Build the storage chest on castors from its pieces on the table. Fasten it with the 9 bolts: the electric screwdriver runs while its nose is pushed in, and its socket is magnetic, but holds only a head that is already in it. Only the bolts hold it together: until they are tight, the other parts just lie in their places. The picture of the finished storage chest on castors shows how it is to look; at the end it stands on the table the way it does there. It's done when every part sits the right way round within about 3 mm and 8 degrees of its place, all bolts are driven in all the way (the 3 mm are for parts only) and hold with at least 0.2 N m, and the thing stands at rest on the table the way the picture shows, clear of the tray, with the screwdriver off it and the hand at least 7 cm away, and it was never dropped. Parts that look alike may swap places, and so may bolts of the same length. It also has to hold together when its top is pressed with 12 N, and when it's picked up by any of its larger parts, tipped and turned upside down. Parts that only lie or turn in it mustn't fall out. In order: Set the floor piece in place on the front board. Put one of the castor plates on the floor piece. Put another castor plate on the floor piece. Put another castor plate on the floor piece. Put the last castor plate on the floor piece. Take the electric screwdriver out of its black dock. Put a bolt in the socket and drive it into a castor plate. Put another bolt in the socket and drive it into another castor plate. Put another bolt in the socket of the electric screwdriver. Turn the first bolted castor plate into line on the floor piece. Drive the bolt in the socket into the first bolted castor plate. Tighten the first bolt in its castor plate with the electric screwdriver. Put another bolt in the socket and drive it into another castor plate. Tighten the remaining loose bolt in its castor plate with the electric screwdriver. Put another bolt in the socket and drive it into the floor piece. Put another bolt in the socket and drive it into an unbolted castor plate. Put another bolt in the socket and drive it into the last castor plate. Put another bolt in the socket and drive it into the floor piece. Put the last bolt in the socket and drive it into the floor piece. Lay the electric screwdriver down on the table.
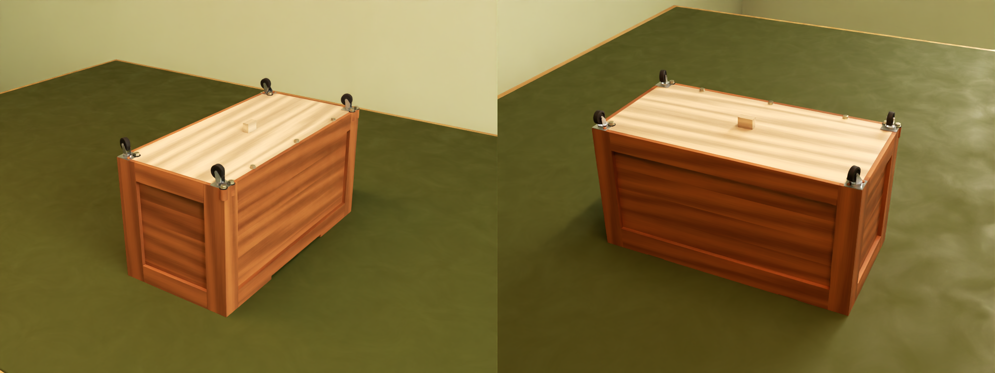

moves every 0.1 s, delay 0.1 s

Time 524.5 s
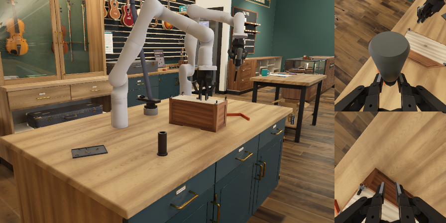C514 R544564589500600500402500482023e477448613 L608521665487584447401495516030e546438737

R466507485500481500495 L474493456496511502500
R467507485500481500505 L473496456495511502500
R468508484500481500500 L473499456495510502500
R469508483500481500500 L474498455495510502500
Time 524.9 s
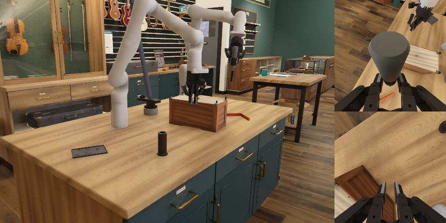C514 R530568583500600500411500455018e468445609 L597519646476580445405493531030e548439730

R468507482500481500500 L474498454495510502500
R468507484500481500500 L473500454494510502500
R467509486500481500500 L473502454494509501500e504507476
R468509487500481500503 L474505456493509501500
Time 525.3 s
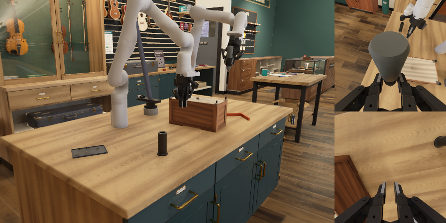C514 R516571576500600500427500432018e461443606 L586519627466575444411494545030e551442720

R468508487500481500500 L473507457493509502500
R469506486500481500495 L475509459493509502500
R469507486500482501500 L476511459493509501500
R469507484500482500500e481498487 L478515460493508501500
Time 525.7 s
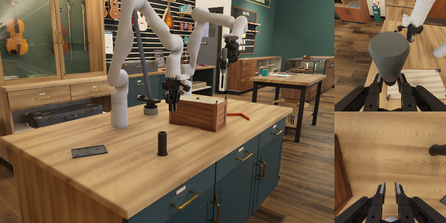C514 R503574571499600500448500414021e455441604 L574523609457569442418497558030e554447710

R467508483500481500504e478499482 L480518463494507501500
R467508483500481500500e477499482 L484520472495505501500
R467509484500481500500e478500483 L489520482497503501500
R468509483500481500500e478501483 L495517491498501500500
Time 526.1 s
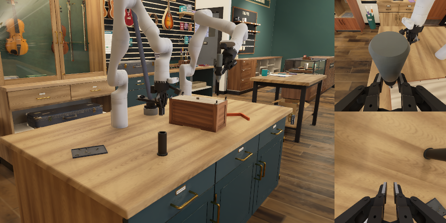C514 R489578564499600500474499403015e445441597 L567532597450565442424499565030e557452700

R469508483500481500500e477502483 L499512497
R470508484500482500500
R469508485500482500503e481502487 L501501501
R469509486500482500500
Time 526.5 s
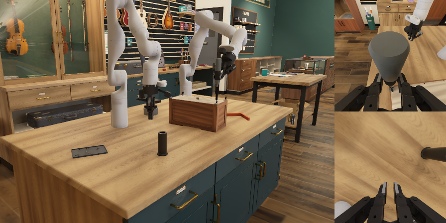C514 R476581557499600499502499400015e436442591 L566535596451564441424500565030e558453699

R469509486500482500500
R469509486500482500500
R469508484500481501495e480504488
R468509484500481501500
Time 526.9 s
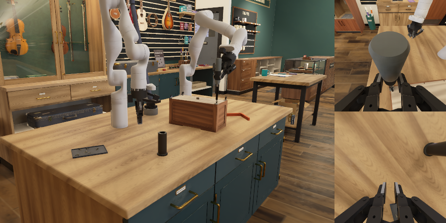C514 R463585551499600499529500404018e428443586 L566535596451564441424500564030e558453699

R468509484500481500500
R468507483500481500500
R468506482500481500500
R468506482500481500500
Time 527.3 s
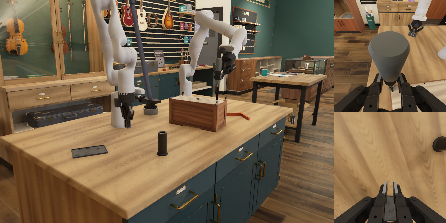C514 R449588544500600499554500416012e419446581 L566535596451564441424500564030e558453699

R467507484500481501500
R467508484499481501500
R468509485500481501503
R469508484500481500503
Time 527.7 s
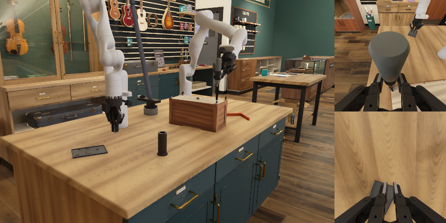C514 R435592537500600499576500435012e408449577 L566535596451564441424500564030e558453699

R469507484500481500503
R469508484499482500503
R470510485499483501496
R476515488500487501500
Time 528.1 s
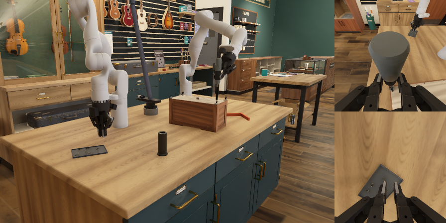C514 R422595531500600499590499457016e397454574 L566535596451564441424500564030e558453699

R485520491500491501500
R493520496
R499514499
R501507501
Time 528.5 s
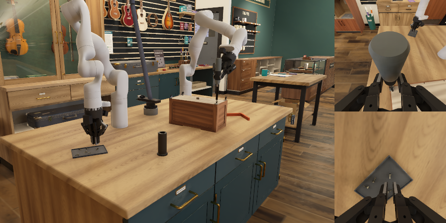C514 R418602528500600499594500465011e393459569 L566535596451565441424500564030e558453699

R501502500500500500500
hold
R500500500
hold
hold
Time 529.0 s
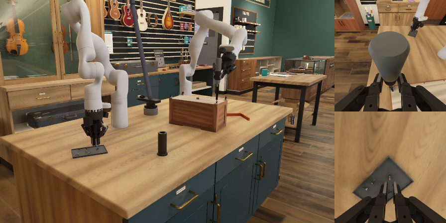C514 R418603528500600499594500465011e394460568 L566535596451564441424500564030e558453699

hold
hold
hold
hold
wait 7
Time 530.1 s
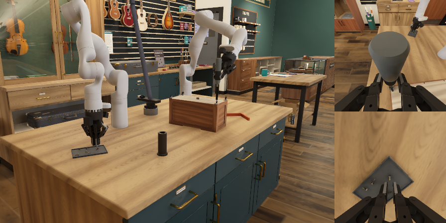C514 R418603528500600499594500465011e394460568 L566535596451564441424500564030e558453699

hold
hold
hold
hold
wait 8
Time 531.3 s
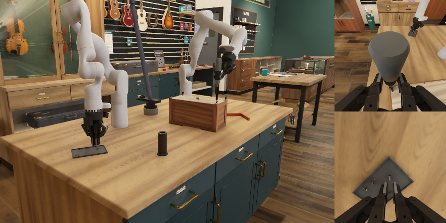C514 R418603528500600499594500465011e394460568 L566535596451564441424500564030e558453699

hold
hold
hold
hold
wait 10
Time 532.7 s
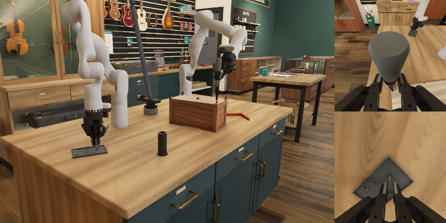C514 R418603528500600499594500465011e394460568 L566535596451564441424500564030e558453699

hold
hold
hold
hold
hold
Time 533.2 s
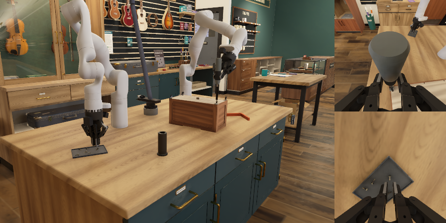C514 R418603528500600499594500465011e394460568 L566535596451564441424500564030e558453699

hold
hold
hold
hold
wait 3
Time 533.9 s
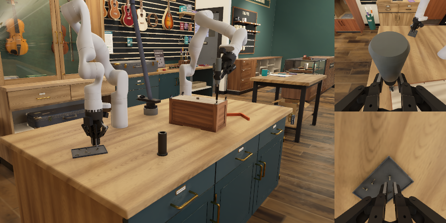C514 R418603528500600499594500465011e394460568 L566535596451564441424500564030e558453699

hold
hold
hold
hold
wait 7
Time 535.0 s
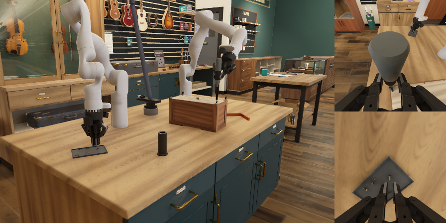C514 R418603528500600499594500465011e394460568 L566535596451564441424500564030e558453699

hold
hold
hold
hold
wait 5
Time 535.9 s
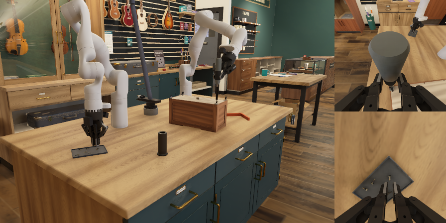C514 R418603528500600499594500465011e394460568 L566535596451564441424500564030e558453699

hold
hold
hold
hold
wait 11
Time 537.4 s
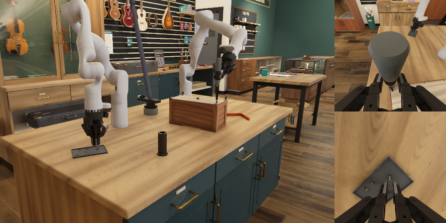C514 R418603528500600499594500465011e394460568 L566535596451564441424500564030e558453699

hold
hold
hold
hold
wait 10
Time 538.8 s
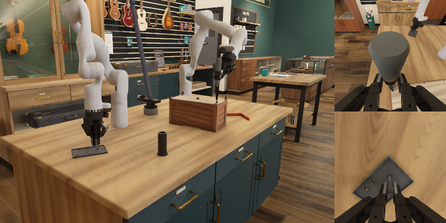C514 R418603528500600499594500465011e394460568 L566535596451564441424500564030e558453699

hold
hold
hold
hold
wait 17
